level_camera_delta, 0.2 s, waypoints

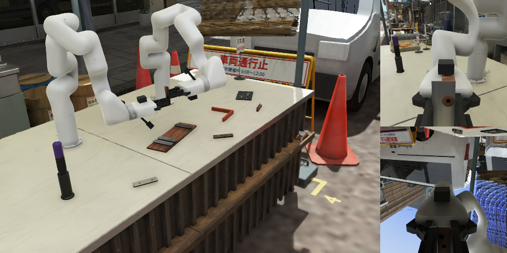R -141 578 1569, 90 -8 44, -44 0 90, 15. L -100 539 1585, -89 9 -44, -45 0 90, 21. Camera 757, -1 41 91, 100 3 0

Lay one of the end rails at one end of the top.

R500500500500500500509 L500500500500500500479
